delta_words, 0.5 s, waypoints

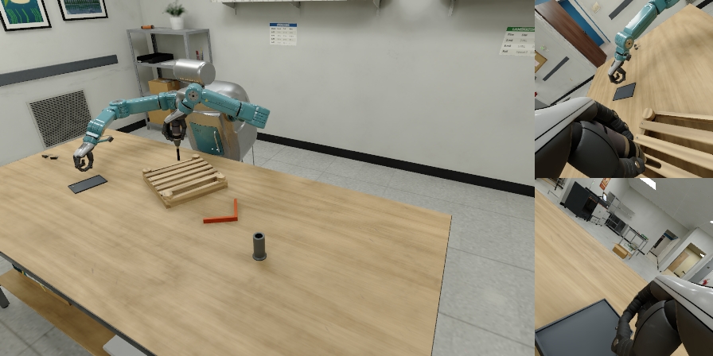R -872 705 1348, 0 96 -27, -40 -25 -88, 0, tips 17 41 104, 19 52 109, 7 45 65. L -404 529 1316, 0 100 0, 100 0 0, 25, tips 19 -26 124, 23 -66 124, 6 -68 123. Base. Camera 761, -1 49 87, 100 2 0

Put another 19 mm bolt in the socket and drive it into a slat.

R left 25 down 15 near 28 tipaway 2 cw 17 tipright 4t501501500i501495496m500500500 L up 1 close 14t501467487i498513496m500513494 B500500500
